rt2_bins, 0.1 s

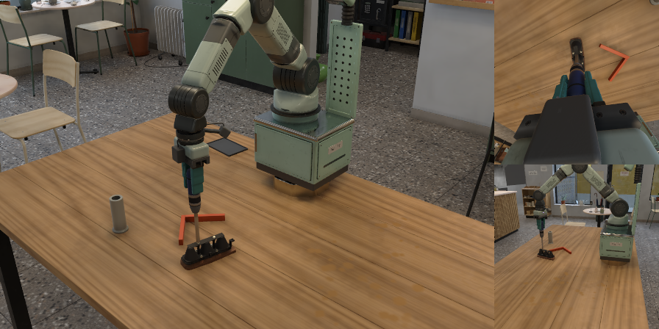R 530 67 233, 2 1 -100, -22 -98 -1, 31. Camera 1294 985 883, -65 -62 -45, -69 73 -1

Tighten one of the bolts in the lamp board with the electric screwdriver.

0 128 129 128 128 128 128 255
